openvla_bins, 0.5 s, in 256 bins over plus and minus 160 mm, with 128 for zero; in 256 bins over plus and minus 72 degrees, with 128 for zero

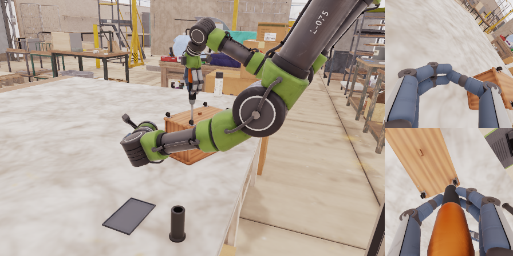R -2 -153 1098, -1 92 40, 51 35 -79, 20, tips 0 -16 145, 12 20 147, -12 20 147. L -209 32 956, -50 10 86, 61 -66 43, 0, tips 0 4 129, 12 -3 130, -12 -5 131. Base. Camera 565, 4 -93 -35

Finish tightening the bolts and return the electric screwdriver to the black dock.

130 135 128 128 128 128 10 128 128 128 128 128 128 128 128 128 128 128 128 128 128 128 0 128 128 128 128 128 128 128 128 128 128 128 128
